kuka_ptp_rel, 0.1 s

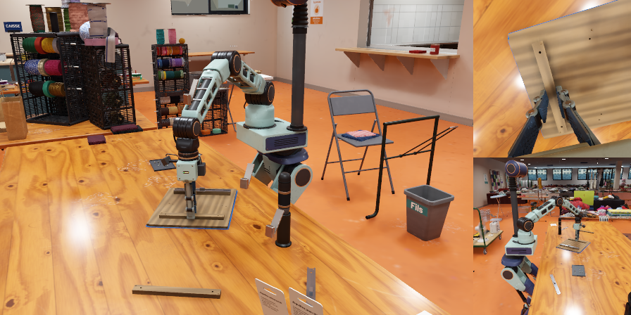R joints -40 59 3 64 -3 57 73, 503 428 33, 0 0 -100, -50 -87 0, 20. Torso joints 304. Base. Camera 873 1614 620, -39 -87 -31, -91 42 -2

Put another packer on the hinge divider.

PTP_REL {A1 0.04, A2 -0.19, A3 0.04, A4 -0.01, A5 0.05, A6 0.22, A7 -0.04}
GRIP(38.0)
